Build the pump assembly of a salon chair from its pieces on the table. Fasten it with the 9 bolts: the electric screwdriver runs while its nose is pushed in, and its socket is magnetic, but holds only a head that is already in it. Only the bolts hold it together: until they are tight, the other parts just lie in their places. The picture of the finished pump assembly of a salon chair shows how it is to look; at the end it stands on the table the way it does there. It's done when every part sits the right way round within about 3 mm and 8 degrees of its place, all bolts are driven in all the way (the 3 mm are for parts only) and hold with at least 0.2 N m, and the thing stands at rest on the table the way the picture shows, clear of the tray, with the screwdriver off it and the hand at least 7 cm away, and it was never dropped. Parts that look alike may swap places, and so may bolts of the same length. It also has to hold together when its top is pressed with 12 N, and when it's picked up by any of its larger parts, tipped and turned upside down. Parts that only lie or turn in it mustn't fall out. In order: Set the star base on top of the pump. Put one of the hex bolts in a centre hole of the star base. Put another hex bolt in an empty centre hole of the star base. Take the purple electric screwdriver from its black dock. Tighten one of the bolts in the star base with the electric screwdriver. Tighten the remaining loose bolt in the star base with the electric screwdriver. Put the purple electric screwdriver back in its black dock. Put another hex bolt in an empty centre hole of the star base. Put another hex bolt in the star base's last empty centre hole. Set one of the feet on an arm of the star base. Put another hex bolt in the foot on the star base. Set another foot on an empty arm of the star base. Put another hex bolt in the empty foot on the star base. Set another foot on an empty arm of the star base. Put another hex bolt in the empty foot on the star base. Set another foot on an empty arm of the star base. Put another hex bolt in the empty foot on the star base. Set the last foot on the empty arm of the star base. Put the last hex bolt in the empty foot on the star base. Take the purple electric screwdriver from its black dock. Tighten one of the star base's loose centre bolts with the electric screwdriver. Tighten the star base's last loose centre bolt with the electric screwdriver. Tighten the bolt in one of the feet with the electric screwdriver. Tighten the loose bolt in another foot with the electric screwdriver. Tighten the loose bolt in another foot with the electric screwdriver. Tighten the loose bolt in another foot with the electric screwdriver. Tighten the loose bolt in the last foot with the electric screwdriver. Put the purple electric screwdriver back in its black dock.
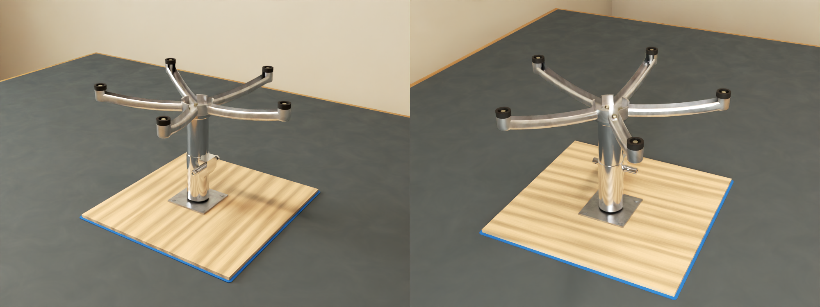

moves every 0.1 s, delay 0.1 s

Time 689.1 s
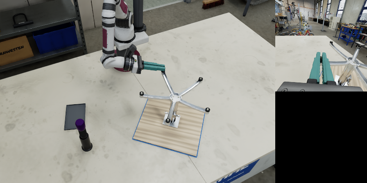C549 R530698456598522505506497400005

hold
R499501502
hold
R498501501
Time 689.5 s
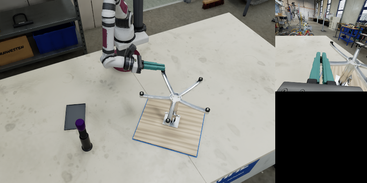C549 R530698457598521505506497400005

R498501500
hold
R500501499
hold
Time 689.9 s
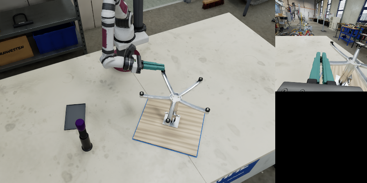C549 R529698457598521506506497400005

hold
R500501499
hold
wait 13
R500500499
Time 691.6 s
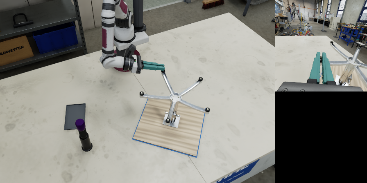C549 R529698457598521506507497400005

R500499498
R500497498
R500496498
R501495496
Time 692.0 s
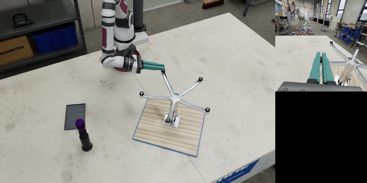C549 R529697456597522506506497400005

R501496492
R500497489
R500498488
R500499488
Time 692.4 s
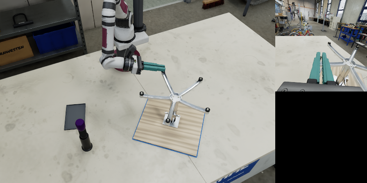C549 R530696453597522506507497400005

R500499490
R500499493
R500499496
R501500498
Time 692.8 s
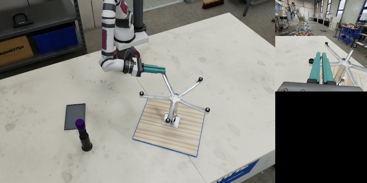C549 R530696449597522506507497400005

hold
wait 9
R500500499
hold
hold
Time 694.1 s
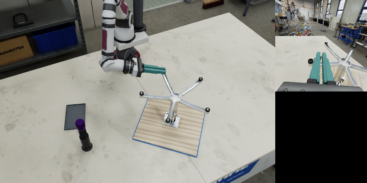C549 R530696448597522506506497400005

hold
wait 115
R499500501
R499500503
R499501507
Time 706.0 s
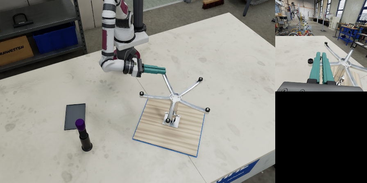C549 R530696449597522506506497400005

R498501510
R497501512
R498502513
R499502512
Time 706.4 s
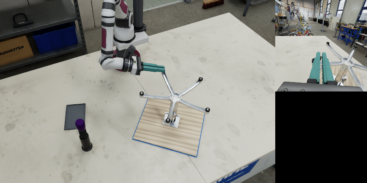C549 R529696452597522505506497400005

R499502509
R500503505
R501504502
R501503501
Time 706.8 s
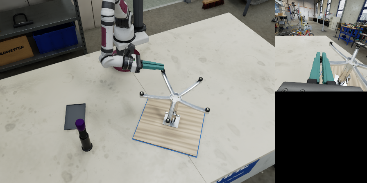C549 R529697456597522505506497400005

R501502501
R501502501
R501502500
R501501500
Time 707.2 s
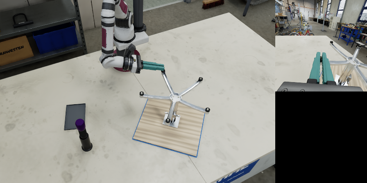C549 R529698457597522506506497400005

hold
R501501500
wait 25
R500501499
hold
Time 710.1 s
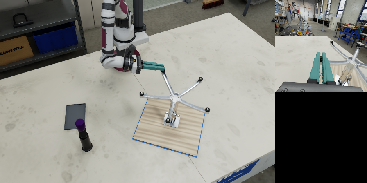C549 R529698457597522506506497400005

hold
R500502500
hold
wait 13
R501502499
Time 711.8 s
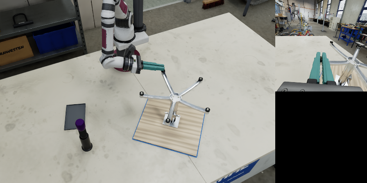C549 R529698457598521506506497400005

hold
hold
R502501499
R502501500
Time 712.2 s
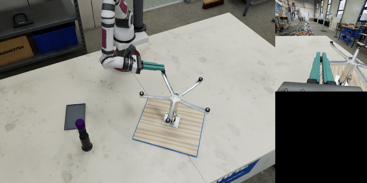C549 R529698456598521506507497400005

R502501501
hold
R499500501
R498500501
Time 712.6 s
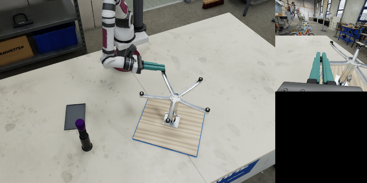C549 R530699457597522505506497400005

hold
R499500500
R499500499
R499500499
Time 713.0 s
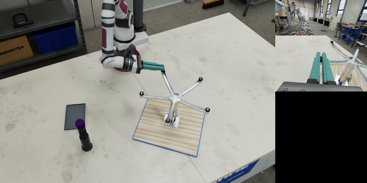C549 R529698457597522506506497400005

R500500498
hold
R501500499
hold
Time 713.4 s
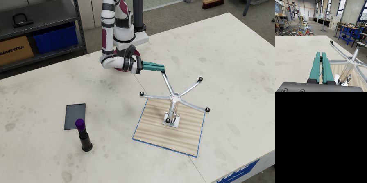C549 R529699456597522506506497400005

hold
R500500501
hold
hold
hold
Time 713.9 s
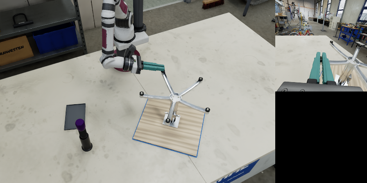C549 R529699456597522506506497400005

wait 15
R501501500
R501502501
R501502501
R501502500
hold
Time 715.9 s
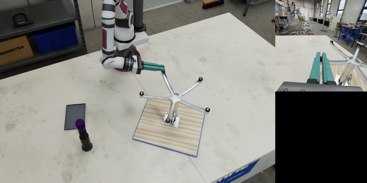C549 R530699457597522505506497400005

hold
hold
R500501500
hold
hold
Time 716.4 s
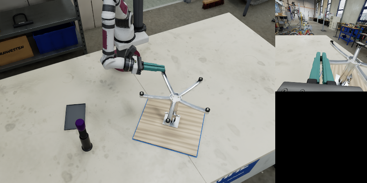C549 R530700457597522506506497400005

hold
hold
hold
hold
hold
hold
hold
hold
hold
hold
hold
hold
hold
hold
hold
R500501500
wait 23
R501501501
hold
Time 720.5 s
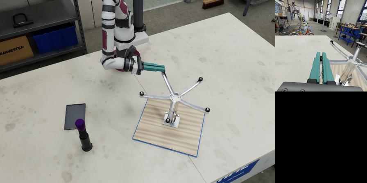C549 R530700457598521506506497400005

hold
R501501501500500500500
hold
hold
hold
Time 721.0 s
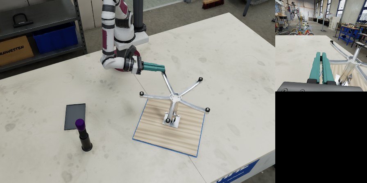C549 R530700457598521505506496400005

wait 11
R501500500
hold
R500500500500500500515
R500499500500500500505
hold
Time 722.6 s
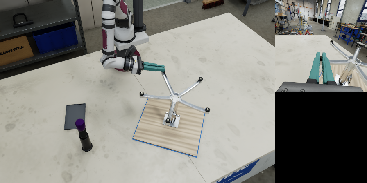C549 R530700457597522505506497400013

R500500500
hold
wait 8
R500499500
R500498500
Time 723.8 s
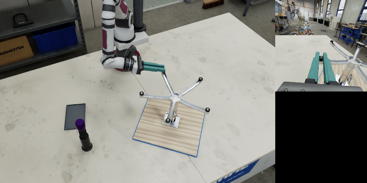C549 R530700457597522505506497400010

R499496500
R497494500500500500504
R496493500
R495494499
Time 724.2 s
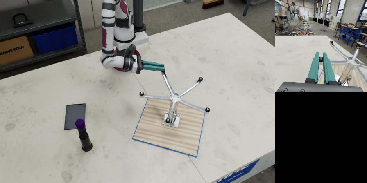C549 R529698457597522505506497400010

R496495499
R498497500
R499499500
hold
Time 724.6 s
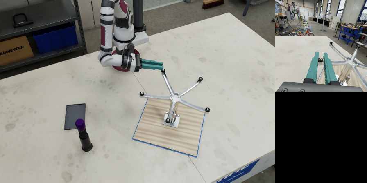C549 R528696457597522505506497400014

hold
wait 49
R500498500
R500496500
R497493498500501500500
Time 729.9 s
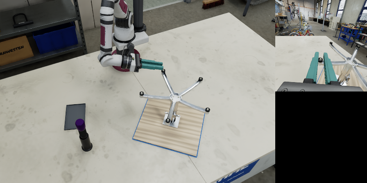C549 R527696456597522505506497400014

R492489494500503500500
R483486488501506500500
R474486482501510501500
R466489477501513502500
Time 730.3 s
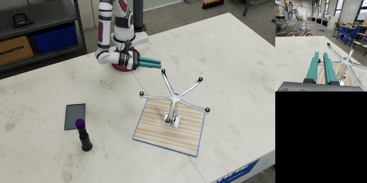C549 R524691454598522501502497400014

R461493472501515502500
R458496469502516502534
R457499468502516502500
R456501468501517502500
